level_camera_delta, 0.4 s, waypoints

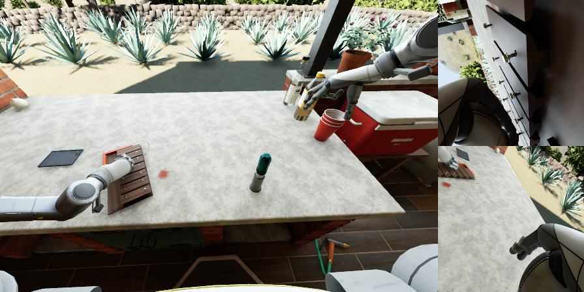R 357 268 421, 0 100 0, -79 0 61, 104, tips 9 -10 133, 26 112 135, 7 112 136, -11 43 71. L -428 508 393, -56 40 72, -80 -6 -59, 0, tips 19 -45 122, 19 -57 124, 7 -47 75, -11 -45 67. Base. Camera 549, 0 72 69, 100 0 0

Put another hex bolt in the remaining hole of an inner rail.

R500500500500500500499t500500501i500500500m500500500r500500499 L499502500500500500501t499498499i500501499m500500499r500500499
